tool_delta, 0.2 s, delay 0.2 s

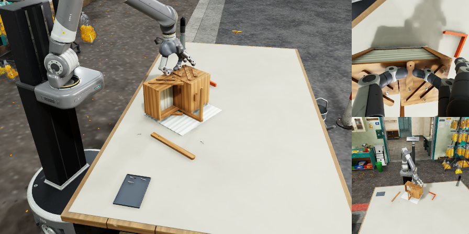R -15 670 1428, 9 99 9, 73 -13 68, 10, tips 0 -18 158, 30 113 166, 0 15 160, -30 113 166. Base. Camera 855, 0 55 84, 100 0 0

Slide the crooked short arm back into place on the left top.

R500500500500500500490t500501500i500500499m500498499r500500500 B500500500
